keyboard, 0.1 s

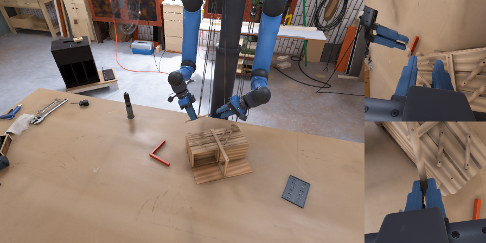R 52 754 879, 41 84 -35, -29 -24 -93, 9. L 188 706 853, -70 67 26, 65 74 -17, 26. Base. Camera 948, -1 67 75, 100 1 0

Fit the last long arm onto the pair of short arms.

R> d5 f1 s10 i3 e2 j2 x2 L> d6 w1
